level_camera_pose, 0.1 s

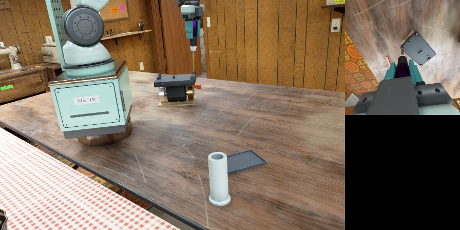R 77 124 1293, -5 100 4, -70 -1 -71, 35. Camera 408, -4 35 94, 99 10 0
R519531573495600504430499429035

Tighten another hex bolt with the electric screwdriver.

R519533573496600502430499429000
